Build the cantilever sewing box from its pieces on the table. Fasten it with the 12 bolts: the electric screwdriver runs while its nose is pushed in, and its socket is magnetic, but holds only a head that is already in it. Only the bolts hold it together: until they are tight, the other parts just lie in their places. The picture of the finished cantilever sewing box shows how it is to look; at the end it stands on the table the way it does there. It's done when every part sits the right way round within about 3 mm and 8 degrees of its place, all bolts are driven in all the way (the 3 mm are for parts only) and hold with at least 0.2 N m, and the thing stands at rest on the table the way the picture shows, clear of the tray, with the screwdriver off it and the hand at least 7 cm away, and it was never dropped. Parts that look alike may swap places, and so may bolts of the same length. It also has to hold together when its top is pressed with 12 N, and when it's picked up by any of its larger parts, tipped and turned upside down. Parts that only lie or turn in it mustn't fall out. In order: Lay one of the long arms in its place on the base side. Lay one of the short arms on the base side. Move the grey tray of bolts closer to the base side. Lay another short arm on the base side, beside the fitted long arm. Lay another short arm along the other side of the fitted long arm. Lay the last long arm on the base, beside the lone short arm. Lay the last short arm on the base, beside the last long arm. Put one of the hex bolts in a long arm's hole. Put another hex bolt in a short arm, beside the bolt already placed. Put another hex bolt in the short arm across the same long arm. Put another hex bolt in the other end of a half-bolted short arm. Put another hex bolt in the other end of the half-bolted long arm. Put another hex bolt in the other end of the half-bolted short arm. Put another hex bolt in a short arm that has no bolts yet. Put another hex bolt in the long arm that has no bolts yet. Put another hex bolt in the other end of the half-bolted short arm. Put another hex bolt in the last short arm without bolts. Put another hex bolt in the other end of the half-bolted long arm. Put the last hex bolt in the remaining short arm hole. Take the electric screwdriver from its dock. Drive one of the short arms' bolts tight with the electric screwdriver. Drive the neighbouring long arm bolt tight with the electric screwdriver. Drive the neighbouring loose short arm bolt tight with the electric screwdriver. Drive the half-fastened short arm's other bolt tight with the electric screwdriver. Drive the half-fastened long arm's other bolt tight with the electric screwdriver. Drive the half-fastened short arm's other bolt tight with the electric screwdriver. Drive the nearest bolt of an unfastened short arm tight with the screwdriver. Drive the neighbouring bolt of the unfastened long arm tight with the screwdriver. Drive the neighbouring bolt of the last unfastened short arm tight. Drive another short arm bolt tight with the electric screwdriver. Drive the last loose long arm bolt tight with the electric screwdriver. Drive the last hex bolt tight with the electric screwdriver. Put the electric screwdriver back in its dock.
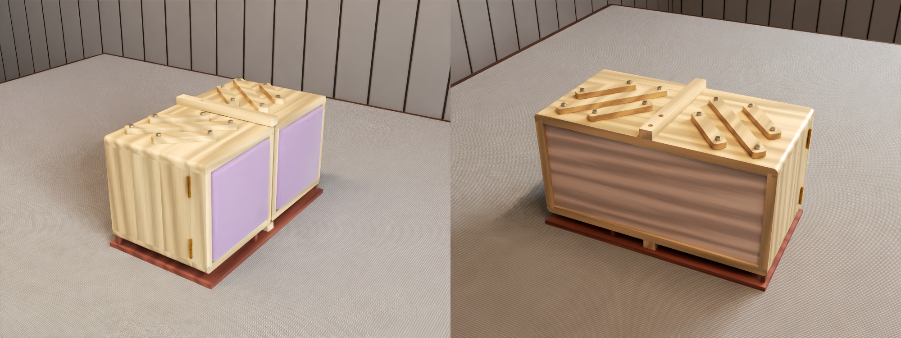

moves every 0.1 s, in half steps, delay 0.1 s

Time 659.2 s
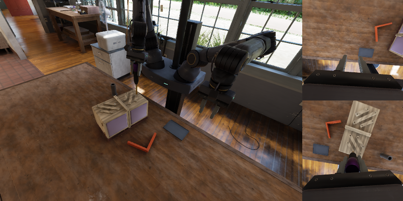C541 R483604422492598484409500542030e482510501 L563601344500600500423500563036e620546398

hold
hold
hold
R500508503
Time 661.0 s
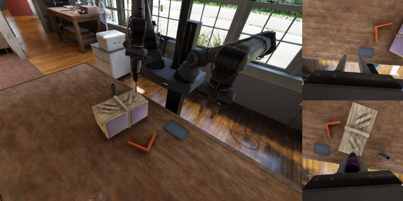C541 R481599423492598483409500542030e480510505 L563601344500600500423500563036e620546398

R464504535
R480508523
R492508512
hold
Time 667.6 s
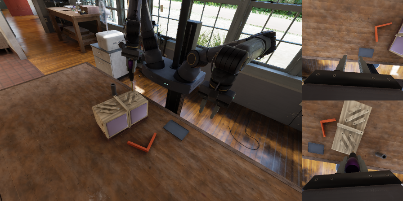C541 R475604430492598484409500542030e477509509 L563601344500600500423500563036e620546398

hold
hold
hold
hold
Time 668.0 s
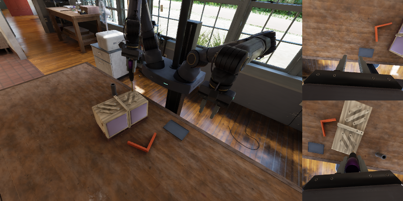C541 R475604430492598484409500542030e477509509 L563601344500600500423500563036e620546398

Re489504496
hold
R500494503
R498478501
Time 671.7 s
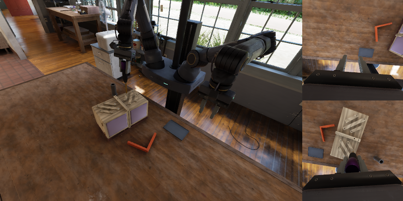C541 R466603423492598484409500542030e474512504 L563601344500600500423500563036e620546398

R500506503
hold
R500506503
R498506504
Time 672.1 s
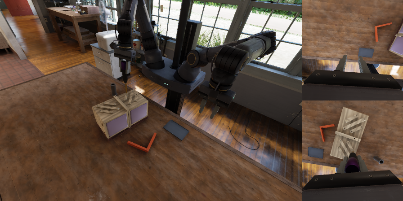C541 R466603423492598484409500542030e474512504 L563601344500600500423500563036e620546398

R498508504
hold
hold
hold
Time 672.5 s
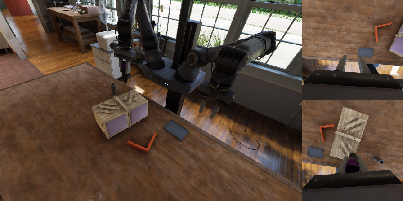C541 R466603423492598483409500542030e474512504 L563601344500600500423500563036e620546398

hold
R500506503
R500508503
hold
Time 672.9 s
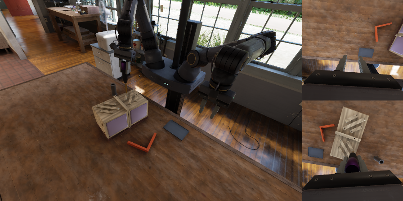C541 R466603423492598483409500542030e474512504 L563601344500600500423500563036e620546398

hold
hold
hold
hold
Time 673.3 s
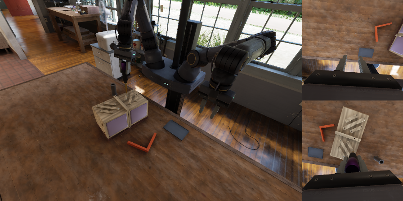C541 R466604423492598484409500542030e474512503 L563601344500600500423500563036e620546398

hold
R498508504
hold
hold
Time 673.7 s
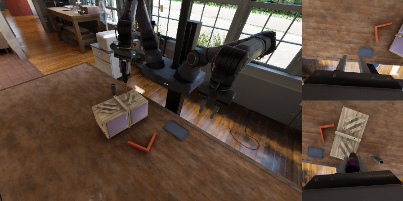C541 R466604423492598483409500542030e474512503 L563601344500600500423500563036e620546398

hold
hold
hold
R500508503
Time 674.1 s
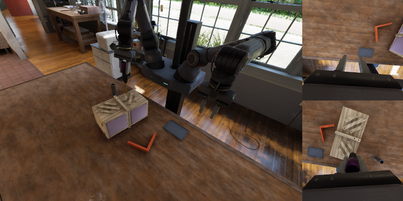C541 R466604423492598483409500542030e474512503 L563601344500600500423500563036e620546398

hold
hold
hold
hold
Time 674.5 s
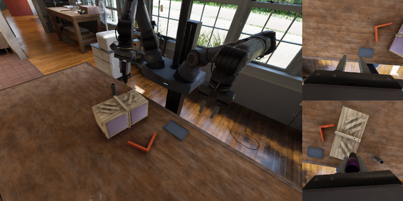C541 R466604423492598484409500543030e474512503 L563601344500600500423500563036e620546398

hold
R498508504
hold
hold
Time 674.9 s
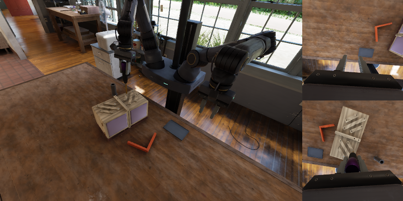C541 R466604423492598483409500542030e474512503 L563601344500600500423500563036e620546398

hold
hold
hold
hold
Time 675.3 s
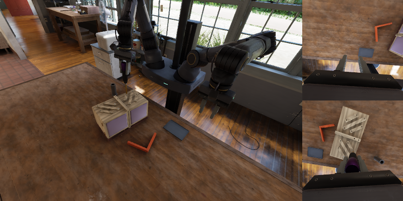C541 R466604423492598483409500542030e473512503 L563601344500600500423500563036e620546398

hold
hold
hold
hold
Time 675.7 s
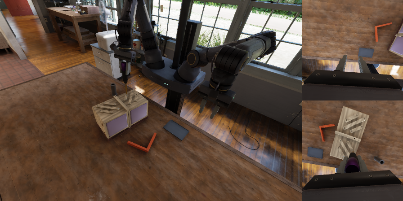C541 R466604423492598483409500542030e473512503 L563601344500600500423500563036e620546398

hold
hold
hold
hold
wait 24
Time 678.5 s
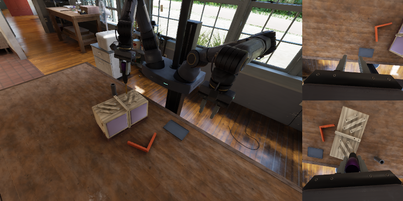C541 R466604423492598483409500542030e474512503 L563601344500600500423500563036e620546398

hold
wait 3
R500500503
R498484504
R504472507
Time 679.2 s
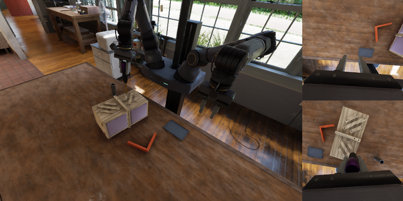C541 R466603423492598483409500542030e474512504 L563602344500600500423500563036e620546398

R512468516
R525472526
R536484535500498500500
R538498534
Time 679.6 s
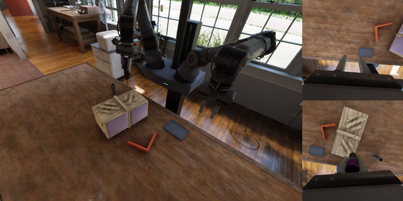C541 R469599426492598483409500542030e475510508 L563601344500600500423500563036e620546398

R525508526
R513510515
hold
hold
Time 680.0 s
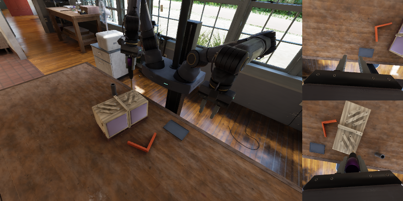C541 R474600430492598483409500542030e476509511 L563601344500600500423500563036e620546398

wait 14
R500500503
R503504503
R504508505
R501508504
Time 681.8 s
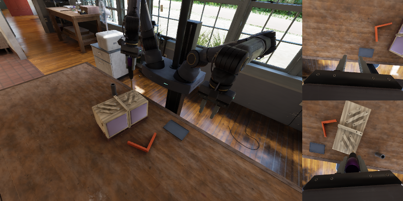C541 R474601430492598483409500542030e476509511 L563601344500600500423500563036e620546398

R500508503
R500508503
R501508504
R501510504
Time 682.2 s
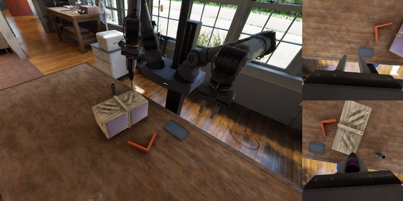C541 R474603430492598483409500542030e476510510 L563601344500600500423500563036e620546398

hold
hold
hold
R500506503
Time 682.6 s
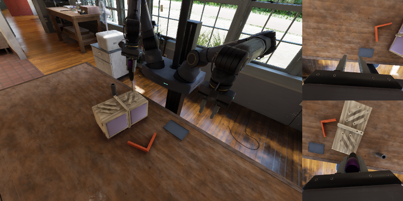C541 R475604430492598483409500542030e476510510 L563601344500600500423500563036e620546398

hold
hold
R500506503
hold
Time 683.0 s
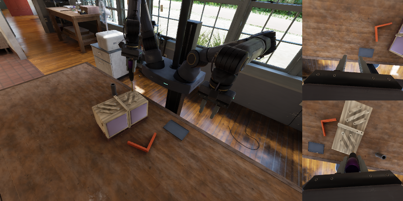C541 R475604430492598483409500541030e476510510 L563601344500600500423500563036e620546398

R500506503
R500506503
R498508504
hold
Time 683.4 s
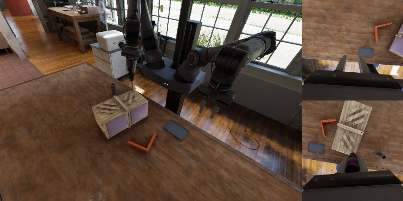C541 R475604430492598483409500542030e476510509 L563601344500600500423500563036e620546398

hold
R500506503
hold
hold
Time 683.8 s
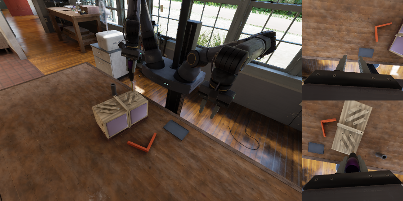C541 R474604430492598483409500542030e476510509 L563601344500600500423500563036e620546398

hold
hold
hold
R500508503
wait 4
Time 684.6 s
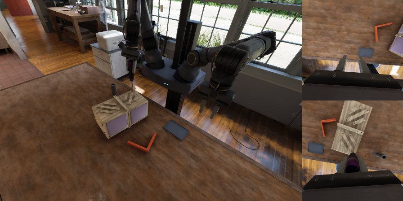C541 R475605430492598483409500542030e476510509 L563601344500600500423500563036e620546398

hold
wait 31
R500502506
R498486507
R492472512
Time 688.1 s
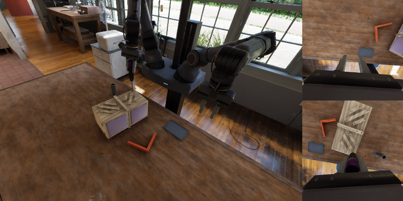C541 R474604430492598483409500542030e476510510 L563601344500600500423500563036e620546398

R476472527
R459476544
R439496561
R426508570
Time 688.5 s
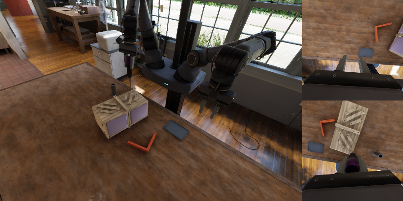C541 R468600436492598483409500542030e475509519 L563601344500600500423500563036e620546398

R422516574
R423516576
R420516579
R417514578
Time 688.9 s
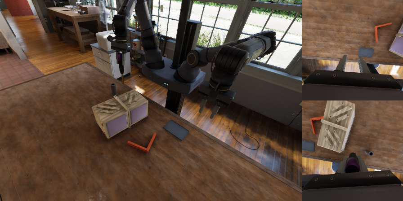C541 R452603451493598483409500542030e475510530 L563601344500600500423500563036e620546398

R419514577
R423516570
R432522562
R449528548
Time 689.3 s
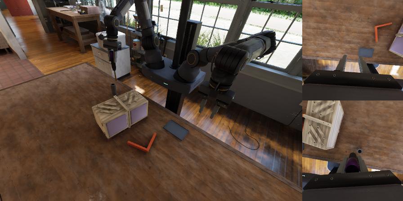C541 R436607466493598483409501542030e475510534 L563601344500600500423500563036e620546398

R470542529
R488554513
R498566504
R501574502
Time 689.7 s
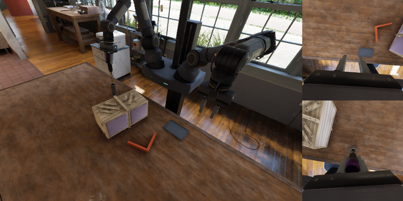C541 R430615471492598483409500542030e473510531 L563601344500600500423500563036e620546398

R501576502
R500574503
R501560502
R503550503
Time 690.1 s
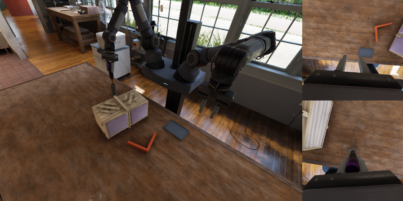C541 R430631471492598483409500542030e465513521 L563601344500600500423500563036e620546398

R501538502
R501530502
R501514502
hold
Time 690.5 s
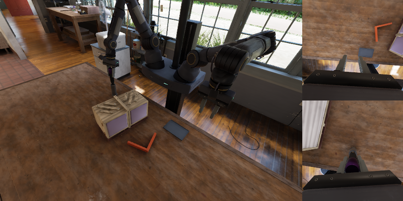C541 R430640471492598483409500542030e459516515 L563601344500600500423500563036e620546398

hold
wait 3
R501500502
R501506504
R501508504
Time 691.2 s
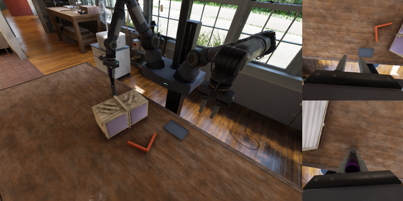C541 R430641471492598483409500542030e459517514 L563601344500600500423500563036e620546398

R500508503
R501508502
R501508504
hold
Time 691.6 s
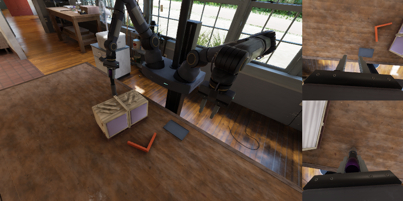C541 R430644471492598483409500542030e457518513 L563601344500600500423500563036e620546398

hold
hold
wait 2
R501502504503500500526 L500498503
hold
